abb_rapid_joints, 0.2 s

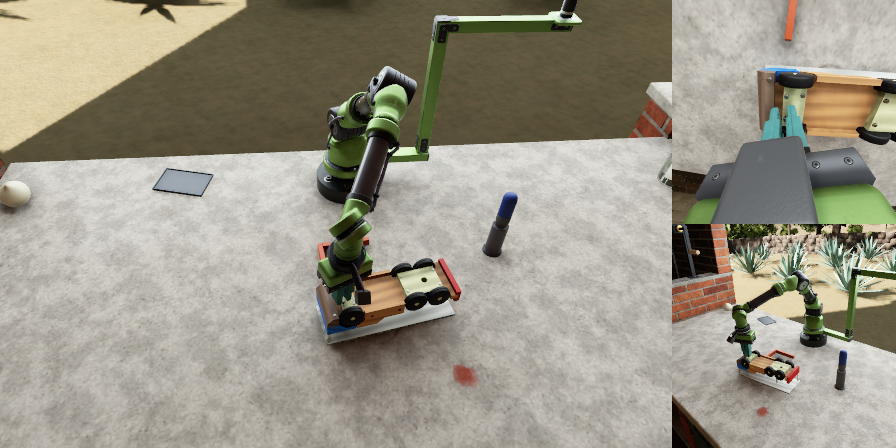R joints -21 43 -41 81 0 85 108, 473 -54 875, -10 -4 -99, -43 91 0, 11. Camera 1060 -115 1685, -70 6 -71, 7 100 1
MoveAbsJ [-20.7,42.9,-41.0,80.6,-0.4,84.7,108.1], vmax, fine, tool0;
g_MoveTo 11.0;

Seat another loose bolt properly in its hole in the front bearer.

MoveAbsJ [-20.6,43.1,-40.9,80.6,-0.2,84.4,108.1], vmax, fine, tool0;
